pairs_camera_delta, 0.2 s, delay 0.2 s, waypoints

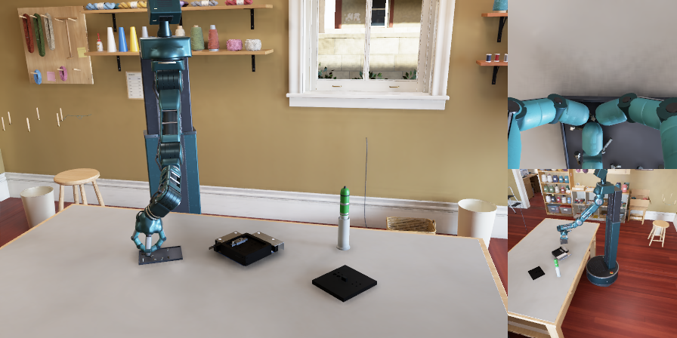R -373 295 1683, -11 93 35, 93 22 -29, 9, tips 0 -13 136, 11 6 136, -12 7 136. Base. Camera 1548, -3 -95 -30

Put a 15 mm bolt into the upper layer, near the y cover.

position x=+0 y=+2 z=+0 grip=-9 thumb thumb_x=+0 thumb_y=+6 thumb_z=+0 index index_x=-4 index_y=-2 index_z=+0 middle middle_x=+4 middle_y=-2 middle_z=+0 | base forward=+0 left=+0 turn_left=+0.0
